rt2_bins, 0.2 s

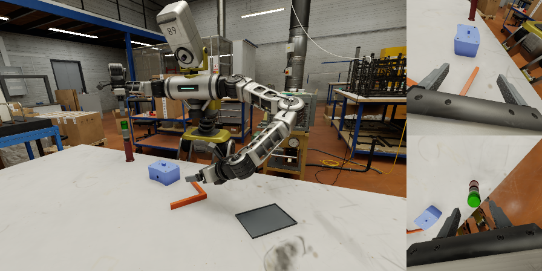R 252 -315 266, 1 -1 -100, -62 -79 0, 60. L 370 181 72, -30 -86 -42, -94 33 0, 100. Base. Camera 934 491 406, -86 -44 -28, -44 90 -5

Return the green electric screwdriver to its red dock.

0 128 128 130 128 128 128 117 128 128 128 128 128 128 23 128 128 128
